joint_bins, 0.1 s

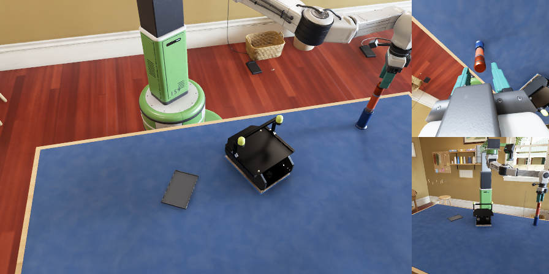R joints 0 80 -92 74 81 -86 43, 884 326 1015, 1 0 -100, 51 -86 0, 50. Torso joints 531. Base. Camera 1175 -835 1819, -49 44 -75, 66 75 0

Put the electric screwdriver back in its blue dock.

128 129 129 129 128 127 128 135 128 128 128 128
